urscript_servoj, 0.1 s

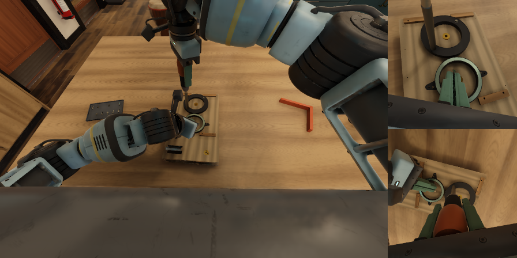R joints 125 0 -83 60 -86 100 -51, 562 31 189, -6 1 -100, 92 38 -6, 37. L joints 78 27 -68 123 24 -83 -130, 486 17 53, 59 -32 -74, -49 -87 0, 2. Torso joints 354. Base. Camera 196 0 480, 52 1 -86, 1 -100 0
servoj([2.1789, -0.0059, -1.4525, 1.0514, -1.5046, 1.7384, -0.8902]) # right
rq_move(169) # right
servoj([1.3550, 0.4631, -1.1839, 2.1525, 0.4180, -1.4435, -2.2653]) # left
rq_move(251) # left
set_torso([0.354])
set_base([0.000, 0.000, 0.0000])

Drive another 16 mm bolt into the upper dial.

servoj([2.1977, -0.0661, -1.4837, 0.9846, -1.5210, 1.7734, -0.8910]) # right
rq_move(254) # right
servoj([1.3474, 0.4620, -1.1945, 2.1258, 0.4365, -1.4356, -2.2757]) # left
rq_move(255) # left
set_base([0.000, 0.000, 0.0003])
